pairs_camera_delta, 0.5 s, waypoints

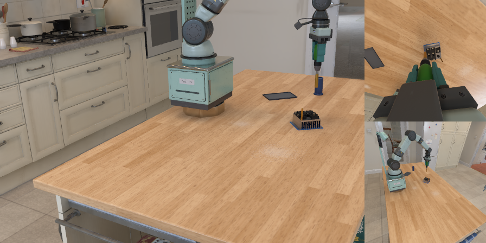R 550 -258 1737, 4 94 34, 11 33 -94, 35. Camera 642, -4 -94 -34

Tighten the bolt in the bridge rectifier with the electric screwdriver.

position x=-20 y=+73 z=-48 rotation rx=+0.3 ry=+5.8 rz=+1.9 grip=-10
